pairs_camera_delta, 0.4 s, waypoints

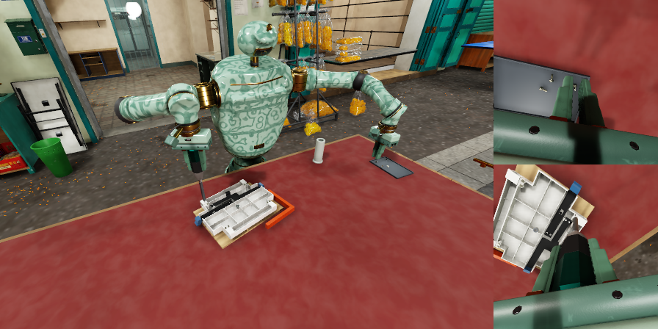R -158 5 710, 6 83 56, -99 -1 12, 33. L 585 -42 1005, 0 84 54, -36 -51 78, 9. Base. Camera 598, -5 -83 -55

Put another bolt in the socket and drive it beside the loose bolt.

R: position x=+1 y=+7 z=+5 rotation rx=+0.0 ry=+0.0 rz=+0.1 grip=-33 | L: position x=+25 y=-8 z=+14 rotation rx=+0.7 ry=+0.7 rz=-2.5 grip=+1 | base forward=+0 left=+0 turn_left=+0.0
